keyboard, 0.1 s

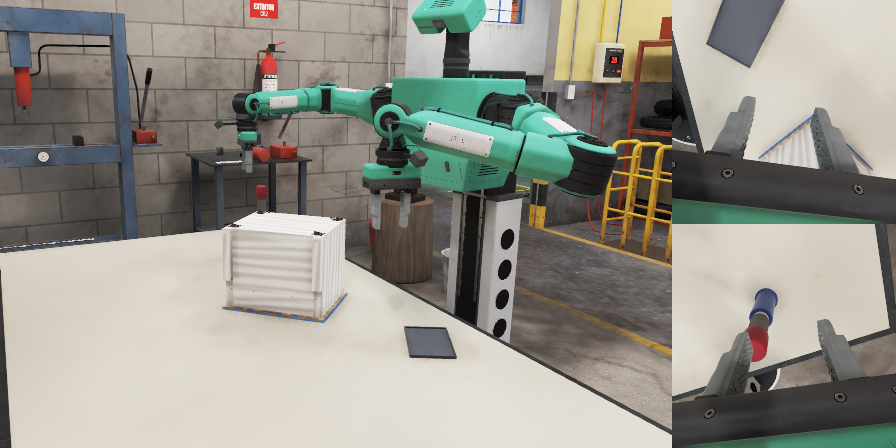R -289 309 2029, 0 100 -1, -30 1 96, 58. L 117 296 1234, 0 100 0, -95 0 -32, 50. Base. Camera 559, 0 24 97, 100 -2 0

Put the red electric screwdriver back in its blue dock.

R> a4 r3 w3
